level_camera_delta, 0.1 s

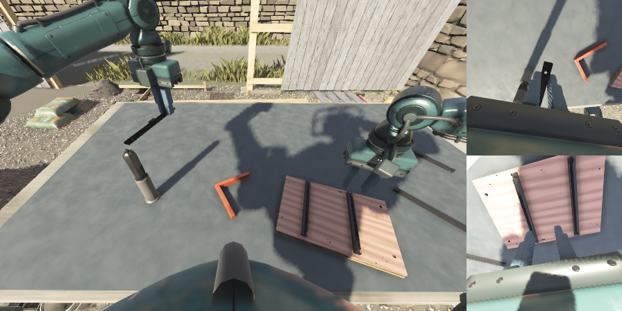R 307 352 270, 0 100 -1, -94 1 34, 34. L -183 233 437, 0 100 0, 94 0 -34, 13. Base. Head 0 43. Camera 504, 0 68 73, 100 0 0

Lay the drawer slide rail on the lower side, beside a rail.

R501500500500500500500 L501499500500500500488 B499491500 E499500
